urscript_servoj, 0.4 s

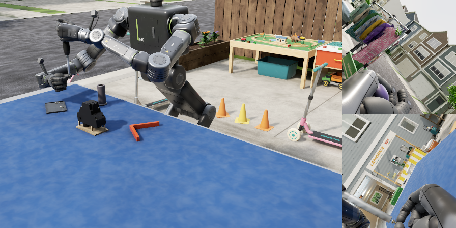R joints 37 31 -33 67 142 -75 1, 474 -116 940, -56 80 20, 82 57 0, 0, tips 18 41 106, 19 54 107, 7 43 69, -10 41 62, -21 40 56. L joints 69 17 -65 102 30 -15 124, 460 -183 1171, -24 -97 9, -96 23 -13, 0, tips 36 -63 103, 20 -36 69, 5 -35 69, -9 -31 65, -22 -31 60. Torso joints 272. Base. Camera 1397 1328 1423, -69 -62 -38, -66 75 0
servoj([0.6440, 0.5433, -0.5682, 1.1744, 2.4744, -1.3164, 0.0153]) # right
rq_move(255) # right
set_thumb([0.018, 0.041, 0.106]) # right
set_index([0.019, 0.054, 0.107]) # right
set_middle([0.007, 0.043, 0.069]) # right
set_ring([-0.010, 0.041, 0.062]) # right
set_little([-0.021, 0.040, 0.056]) # right
servoj([1.2042, 0.2983, -1.1401, 1.7855, 0.5217, -0.2547, 2.1726]) # left
rq_move(255) # left
set_thumb([0.036, -0.063, 0.103]) # left
set_index([0.020, -0.036, 0.069]) # left
set_middle([0.005, -0.035, 0.069]) # left
set_ring([-0.009, -0.031, 0.065]) # left
set_little([-0.022, -0.031, 0.060]) # left
set_torso([0.272])
set_base([0.000, 0.000, 0.0000])

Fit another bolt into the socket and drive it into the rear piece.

servoj([0.6673, 0.5135, -0.5725, 1.1136, 2.4987, -1.3788, 0.0240]) # right
set_thumb([0.018, 0.041, 0.105]) # right
set_index([0.019, 0.053, 0.106]) # right
set_middle([0.007, 0.044, 0.069]) # right
servoj([1.2115, 0.3006, -1.1445, 1.7867, 0.5252, -0.2579, 2.1723]) # left
set_thumb([0.035, -0.066, 0.102]) # left
set_index([0.021, -0.046, 0.055]) # left
set_middle([0.005, -0.045, 0.060]) # left
set_ring([-0.010, -0.042, 0.056]) # left
set_little([-0.021, -0.040, 0.048]) # left
set_base([0.000, 0.000, -0.0002])
